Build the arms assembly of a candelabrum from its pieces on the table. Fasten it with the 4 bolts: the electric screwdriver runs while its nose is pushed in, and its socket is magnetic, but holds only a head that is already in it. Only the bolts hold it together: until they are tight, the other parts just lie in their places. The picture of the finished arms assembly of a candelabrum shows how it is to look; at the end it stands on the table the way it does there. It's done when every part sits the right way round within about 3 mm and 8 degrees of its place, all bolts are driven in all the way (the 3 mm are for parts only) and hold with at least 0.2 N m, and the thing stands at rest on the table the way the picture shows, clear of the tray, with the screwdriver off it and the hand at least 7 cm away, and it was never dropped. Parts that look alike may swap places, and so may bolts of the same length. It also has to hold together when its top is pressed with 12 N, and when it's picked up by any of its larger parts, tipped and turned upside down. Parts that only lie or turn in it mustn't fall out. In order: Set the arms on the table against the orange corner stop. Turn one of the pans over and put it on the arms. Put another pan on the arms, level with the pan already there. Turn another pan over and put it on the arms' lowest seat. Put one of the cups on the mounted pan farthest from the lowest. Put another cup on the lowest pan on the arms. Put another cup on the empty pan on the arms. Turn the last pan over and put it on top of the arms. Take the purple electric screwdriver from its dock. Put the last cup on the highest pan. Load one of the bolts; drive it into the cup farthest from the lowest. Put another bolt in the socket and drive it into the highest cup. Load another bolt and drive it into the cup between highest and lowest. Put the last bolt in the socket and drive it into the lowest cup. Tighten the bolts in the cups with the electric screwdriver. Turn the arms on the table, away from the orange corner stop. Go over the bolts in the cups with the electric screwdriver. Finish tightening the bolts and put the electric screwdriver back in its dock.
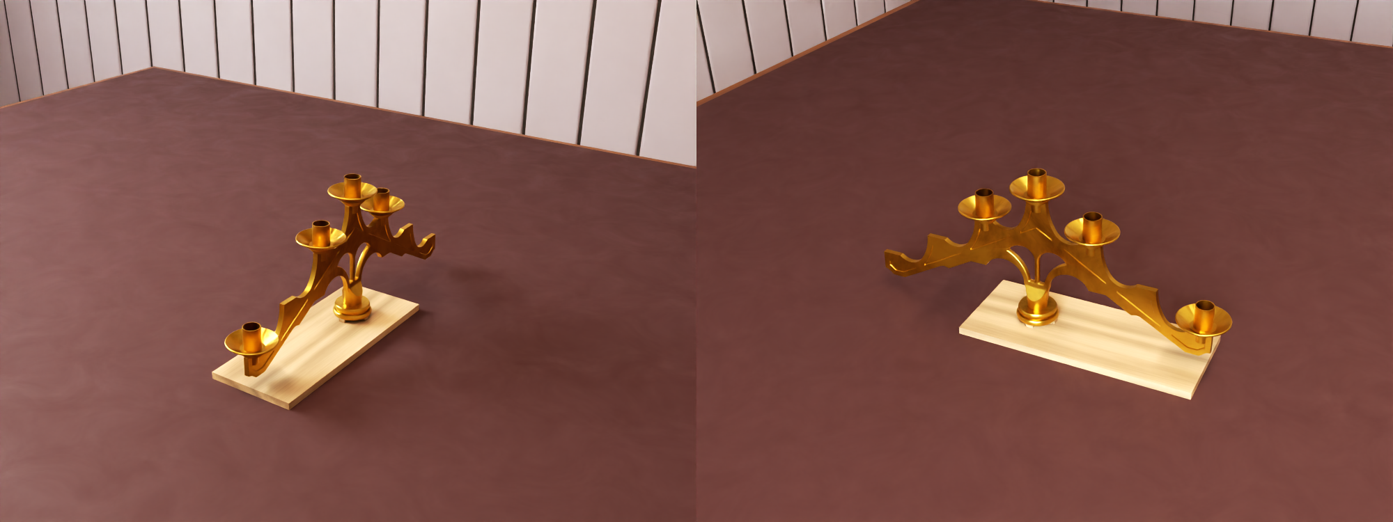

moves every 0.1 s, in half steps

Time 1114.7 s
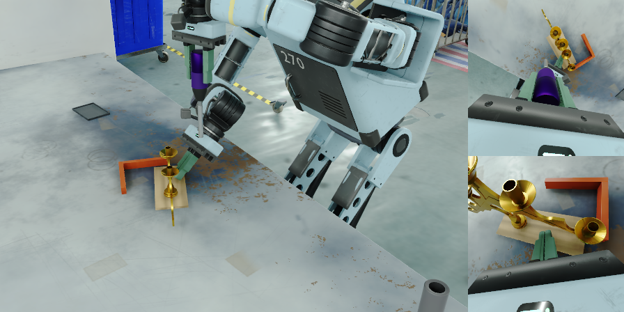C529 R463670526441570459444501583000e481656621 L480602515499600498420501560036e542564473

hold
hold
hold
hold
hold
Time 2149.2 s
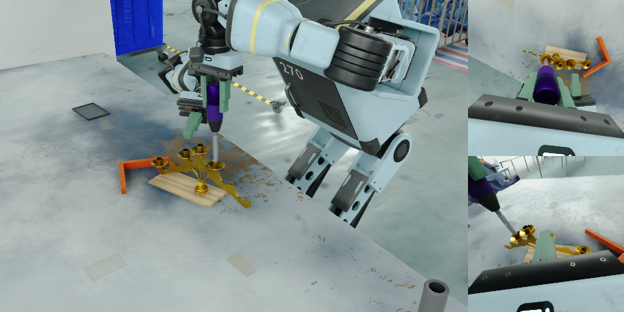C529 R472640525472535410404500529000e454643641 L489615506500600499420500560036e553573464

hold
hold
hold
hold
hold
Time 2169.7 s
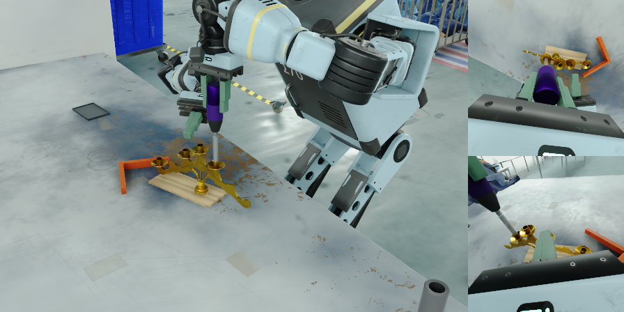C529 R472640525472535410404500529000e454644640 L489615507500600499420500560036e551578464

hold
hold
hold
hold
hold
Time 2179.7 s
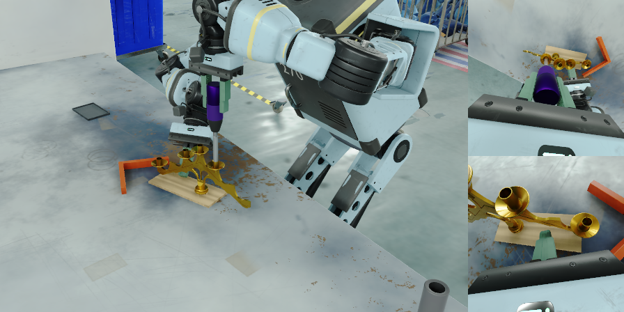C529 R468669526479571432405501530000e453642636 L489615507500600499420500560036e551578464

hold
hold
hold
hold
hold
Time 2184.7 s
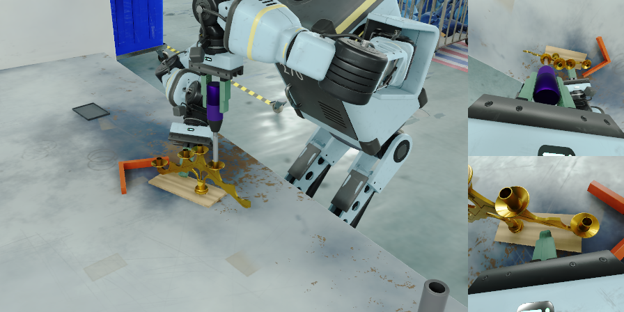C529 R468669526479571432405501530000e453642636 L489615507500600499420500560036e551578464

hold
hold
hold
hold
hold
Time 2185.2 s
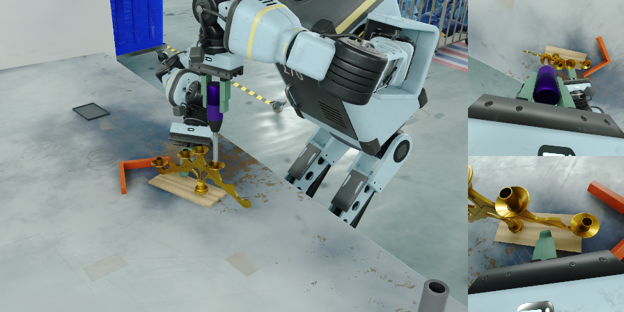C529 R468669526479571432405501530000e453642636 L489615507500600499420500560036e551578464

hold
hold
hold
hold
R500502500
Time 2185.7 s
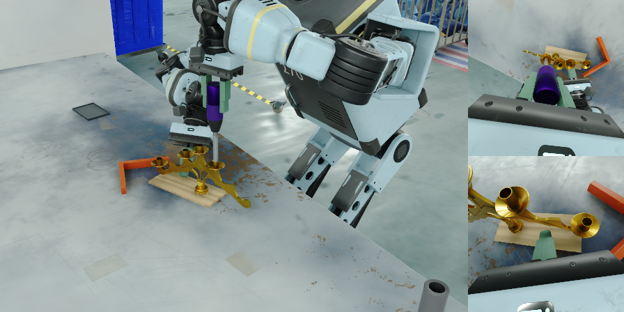C529 R468669526479571432405501530000e453642636 L489615507499600499420500560036e551578464

R502504499
R502508499
R500508500
R498508501
R498510501
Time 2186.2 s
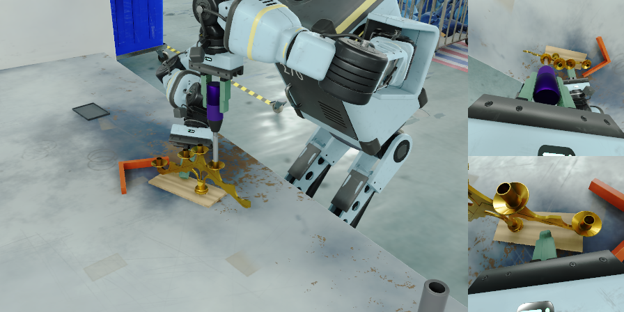C529 R468670526480570432405501530000e454643636 L489615507499600499420500560036e551578464

R498512501
R498514501
R499516503
R499518503
hold
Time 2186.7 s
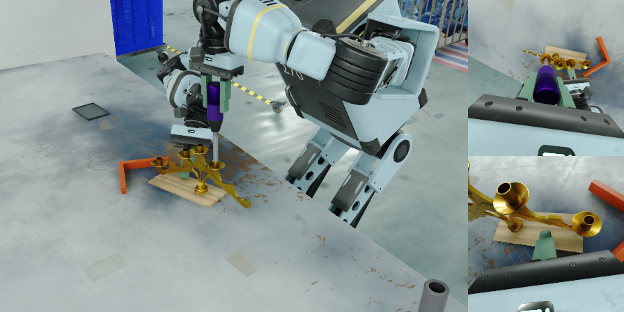C529 R468670526479569431404501529000e454643636 L489615507499600499420500560036e551578464

hold
hold
hold
hold
L497498499
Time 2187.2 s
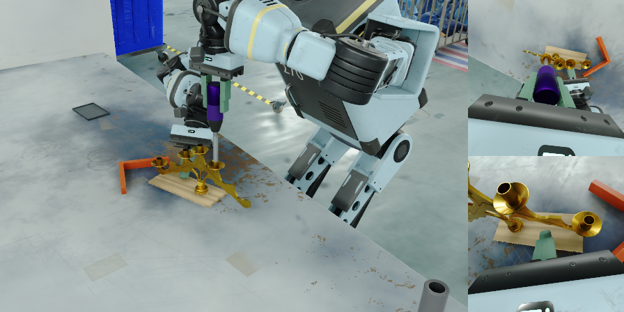C529 R468670526479569431404501529000e454643636 L489615507499600499420500560036e551578464

L499496498
L499488498
L498478501
L499468503e503470508
Re499496498 L501468504e507460508
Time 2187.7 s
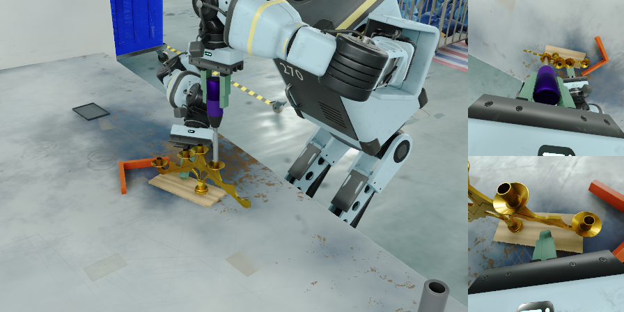C529 R468670526479569431404501529000e454644636 L489612507500600499420500560036e551575464

L502472506
L502480506
hold
hold
hold
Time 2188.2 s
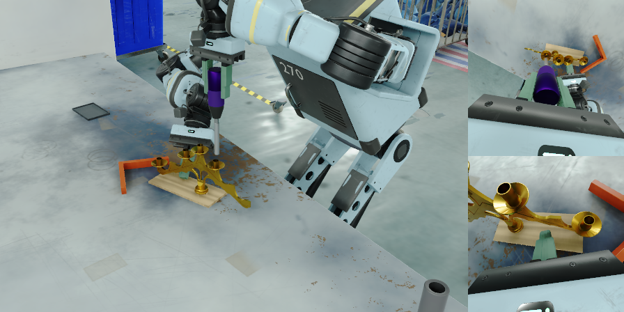C529 R468670526479569431404501529000e454642636 L490608508499600499420500560036e551572465

hold
hold
hold
hold
hold
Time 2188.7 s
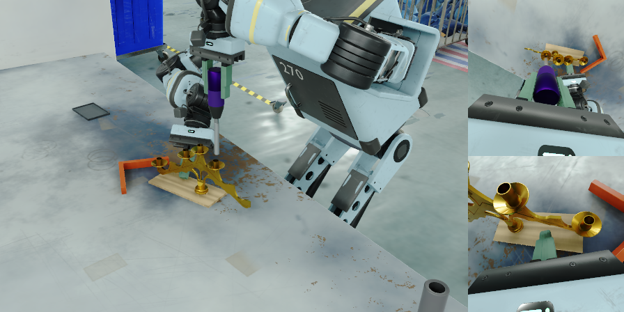C529 R468670526479569431404501529000e454642636 L490608508499600499420500560036e551572465

hold
hold
hold
hold
hold
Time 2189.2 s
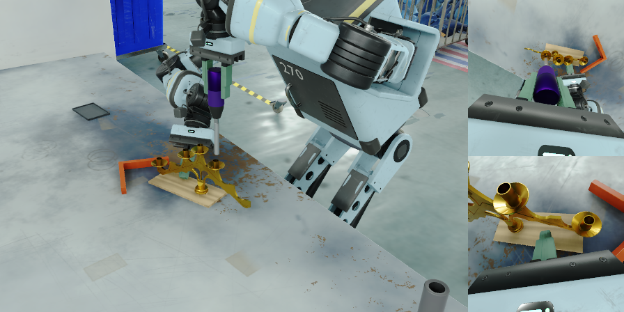C529 R468670526479569431404501529000e454642636 L490608508499600499420500560036e551572465

hold
hold
hold
hold
hold
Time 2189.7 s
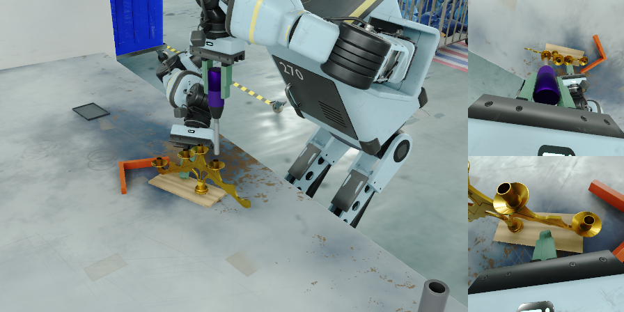C529 R468670526479569431404501529000e454642636 L490608508499600499420500560036e551572465

hold
hold
hold
hold
hold
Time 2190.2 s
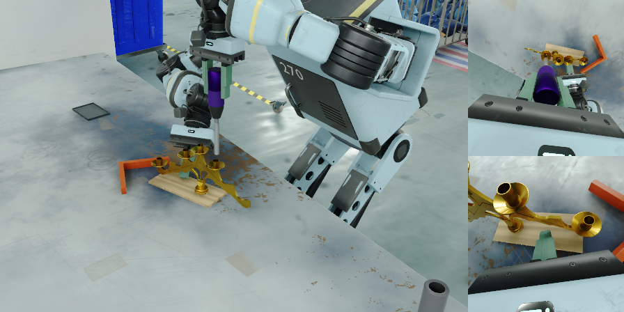C529 R468670526479569431404501529000e454642636 L490608508499600499420500560036e551572465

hold
hold
hold
hold
hold
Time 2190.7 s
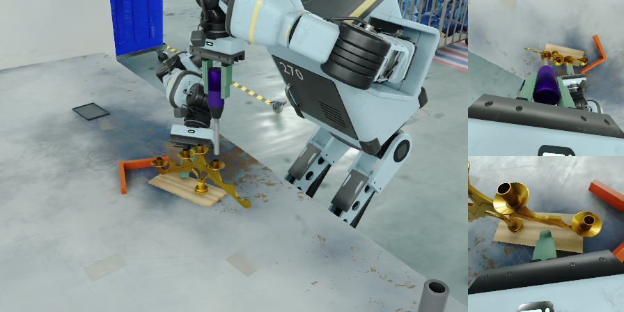C529 R468670526479569431404501529000e454642636 L490608508499600499420500560036e551572465

hold
hold
hold
hold
hold
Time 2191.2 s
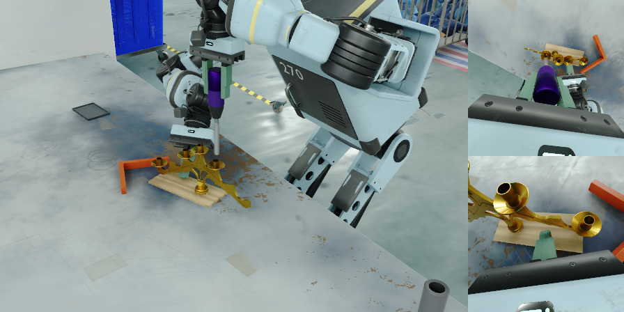C529 R468670526479569431404501529000e454642636 L490608508499600499420500560036e551572465

hold
hold
hold
hold
hold
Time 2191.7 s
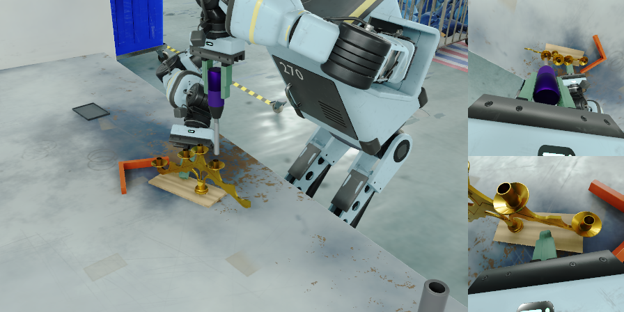C529 R468670526479569431404501529000e454642636 L490608508499600499420500560036e551572465

hold
hold
hold
hold
hold
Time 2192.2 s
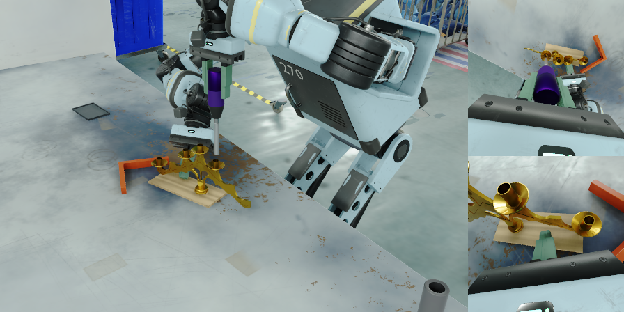C529 R468670526479569431404501529000e454642636 L490608508499600499420500560036e551572465

hold
hold
hold
hold
hold
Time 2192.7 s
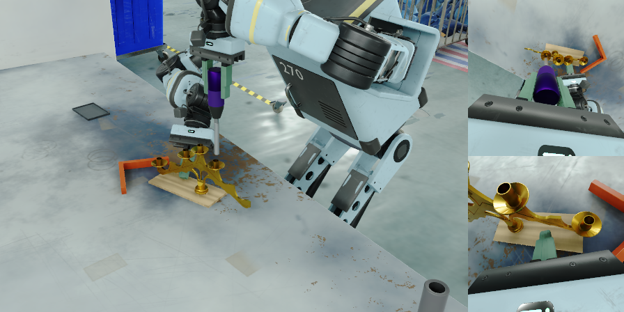C529 R468670526479569431404501529000e454642636 L490608508499600499420500560036e551572465

hold
hold
hold
hold
hold
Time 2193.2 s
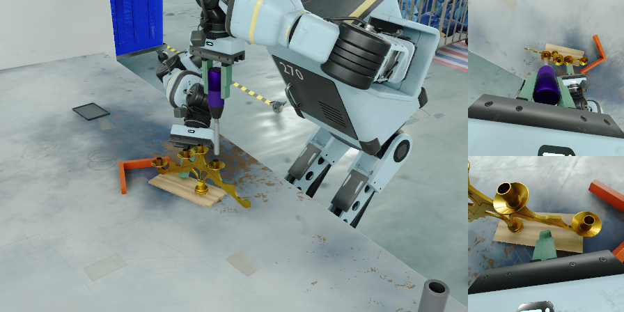C529 R468670526479569431404501529000e454642636 L490608508499600499420500560036e551572465

hold
hold
hold
hold
R499516503
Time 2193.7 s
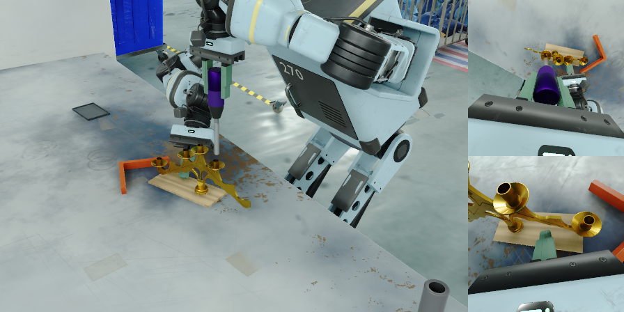C529 R468670526479569431404501529000e454642636 L490608508499600499420500560036e551572465

R499512503
R499508504
R501504502
R501498502
R500496500
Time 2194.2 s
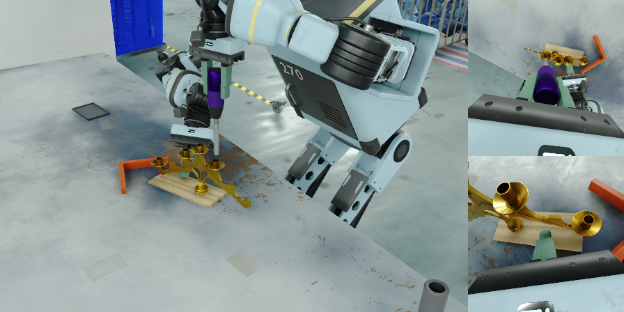C529 R468670526479570432405501530000e453642636 L489608508500600499420500560036e551572465

R500494500
hold
hold
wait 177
R500498500
R500492500
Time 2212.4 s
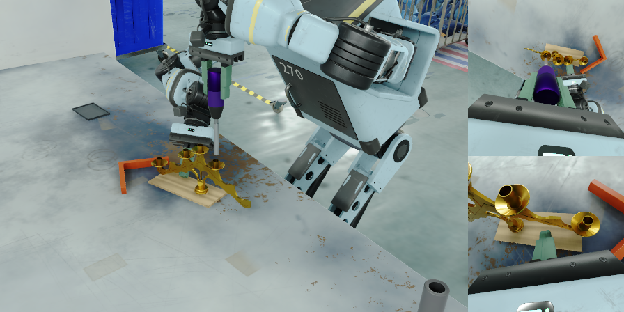C529 R468670526479571432405501530000e453642636 L489608508500600499420500560036e551572465

R502482499496500501500
R508466504491500503500
R514452510485500505500
R520444510475500508500
R522440508470500510500e506510525
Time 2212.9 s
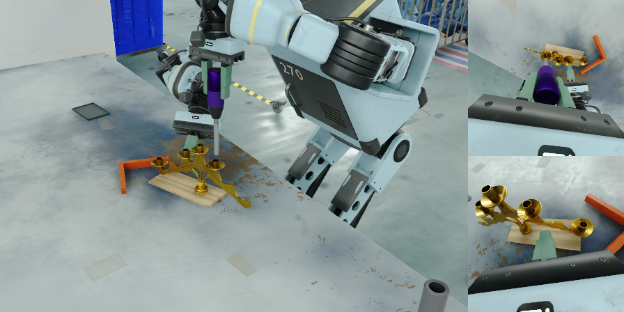C529 R471659528477561424404501530000e453642639 L489608508500600499420500560036e551572465

R516438505470500510500
R508438499472500511500
R500444487474500511500
R496450480479500507500
R494464483485500505500
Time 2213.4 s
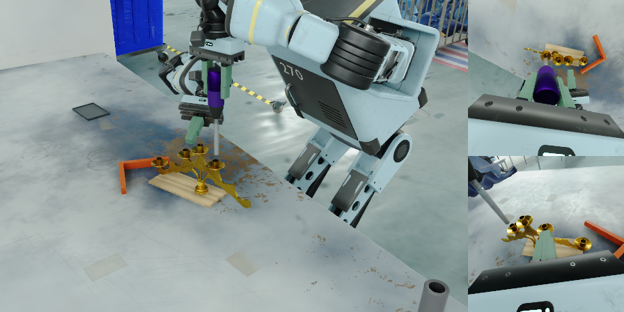C529 R473645527473540412404500529000e455644642 L489608508500600499420500560036e551572465

R496478489491500503500
R496490495
hold
hold
hold
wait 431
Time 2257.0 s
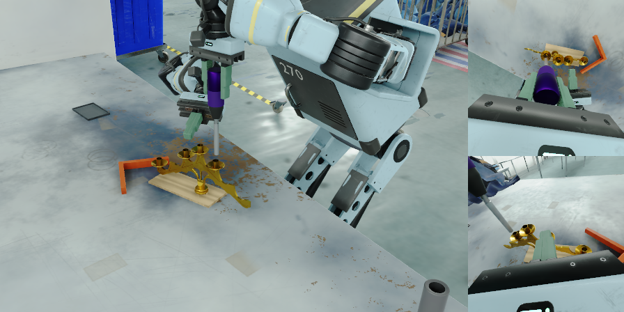C529 R472641525472534410404500530000e455645641 L489608508500600499420500560036e551572465

R503498503 L500492500
R508496510e496494506 L502484499
R511494522501500497500 L506480492e513480500
R516492535504500494500 L513480481e526472496
R514496542513504487500 L523490463e539484485
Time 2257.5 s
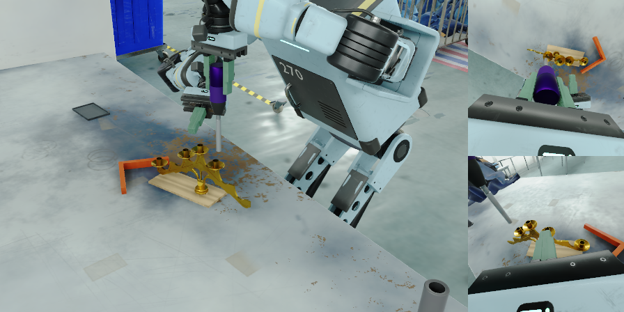C529 R475639531473538411405503530000e454643643 L491604505499600499420500560036e554568465

R505506547522508478500 L534504444502500499500
R494514546532510468500 L544518429
R484520547540514461500 L550524422501500497500e573526465
R478524549544520460500 L547526425
R479528551544522462500 L541524434
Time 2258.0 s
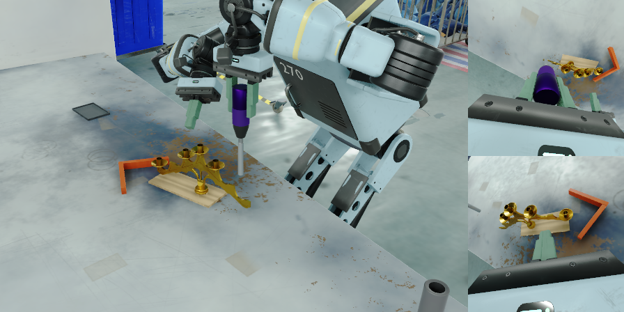C529 R471644544480572433413518546000e449636644 L504610486500600501420500560036e572574457

R480526553545524464500 L530518450
R478522556547526465500 L516508467
R477520558549528469500e483466480 L508502485
R477520558549528471500e475444487 L503498495502500499500
R478520554549528475500e473434494
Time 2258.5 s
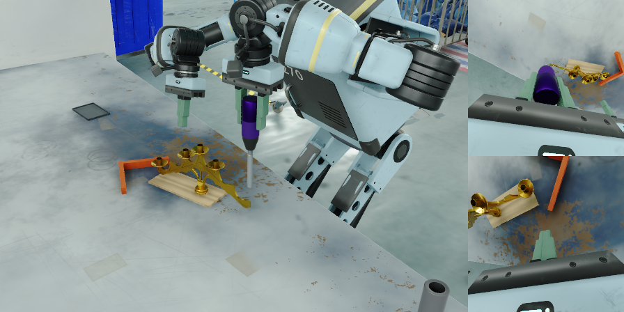C529 R465650559493597476434513574000e445627640 L507612479501600501420500560036e578577455

R480516549544526479500e479436494 L500498500500500500500
R485510537533520485500e485450494
R489502525522514491500
R494500515511508496500e494484496
Le503494501
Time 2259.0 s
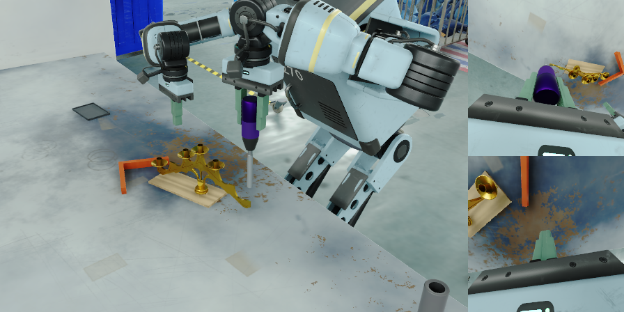C529 R461652566500600499446501584000e441616639 L507613479501600501420500560036e578577455

hold
hold
L500498500
B500502500
B501507500
B502515500
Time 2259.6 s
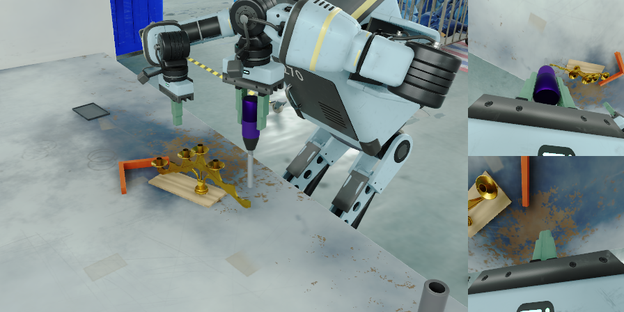C529 R462652565500600499446501584000e442615638 L508612479501600501420500560036e579577454

B503521500
B503520500
B502513500
hold
R497500505500500500500
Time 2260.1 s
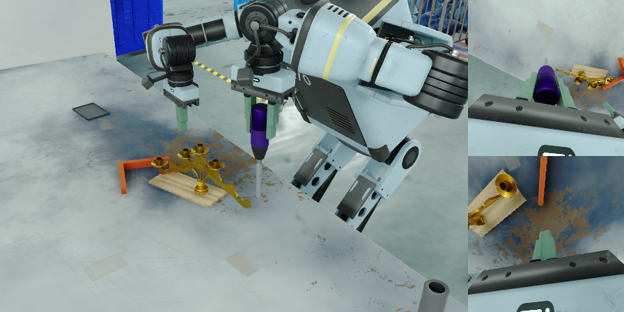C529 R465652557500600499446501584000e445615631 L511612470501600502420500560036e583577447

hold
hold
hold
hold
hold
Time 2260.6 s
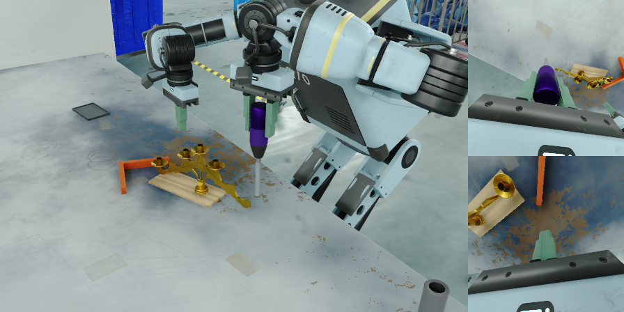C529 R465652558500600499446501584000e445615631 L511612471501600501420500560036e582577447

hold
hold
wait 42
R500492500e505508496 L500490500e491522497
R500476500e512512492 L501472502e475542496
R499462498e518506490 L500460500e468540500
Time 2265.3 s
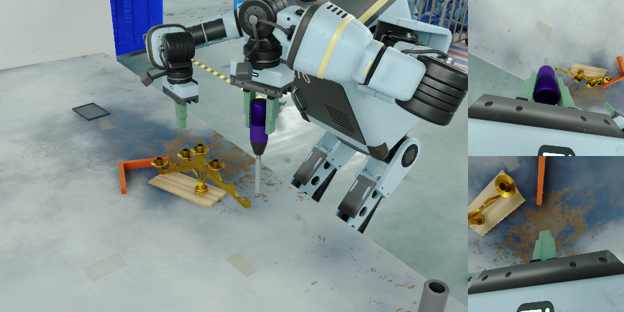C529 R465649558500600499446501584000e446616630 L511609471500600501420500560036e580581446

R500456500e520496491 L500456500
R501464502e518498492 L500462500e491486505
R501480502e518510492 L501478502
R501498502 L500496500
hold
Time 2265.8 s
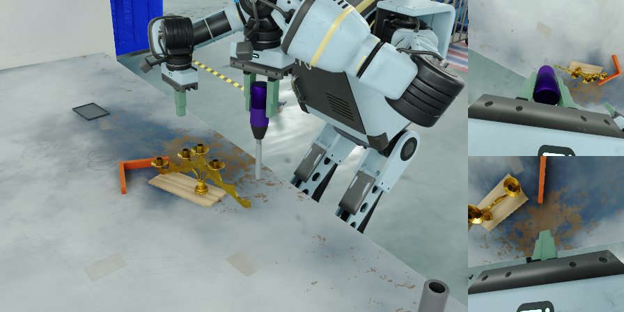C529 R465642558500600499446501584000e450617628 L511602471501600501420500560036e577580447

hold
hold
hold
L500498500
hold
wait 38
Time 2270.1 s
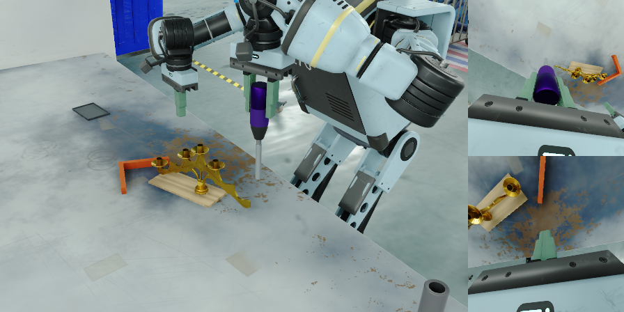C529 R465642558500600499446501584000e450617628 L511602471501600501420500560036e577580447

R496498506 L506498494
R489496516e491482522 L515498482500498500500e526488496
R477490539e482456552 L532498464500494500500e554474491
R463482561e480434580 L548498448498492501500e575468492
R454480578e489424599 L561498437498490501500e591470495
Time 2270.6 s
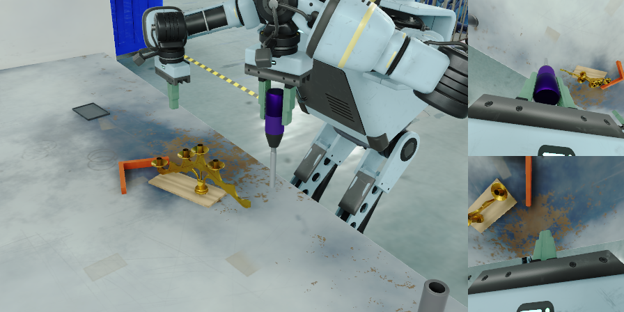C529 R460640566500600499446500584000e447609639 L518602464501600501418500557036e588576446

R451482588500500500540e500424608 L571498430500490500500
R452482583500500500540e511442597 L575498429500490500500e587506501
R455480574500500500540 L575502429500488500500
R464484556502500499532 L575502427498488501500
R475490538 L577500422498490501500
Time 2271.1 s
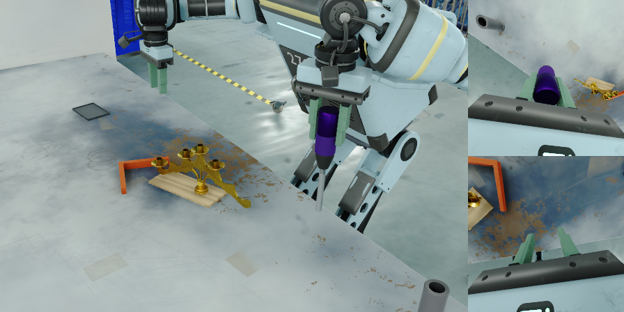C529 R446635587500600500446500584050e449596662 L540603443500600500412500548036e611577447

R485494520 L577500420500490500500
R494498506500500500500 L573502421500488500500
L571502423497488499500
L572502425497488499500
L574500425498490501500
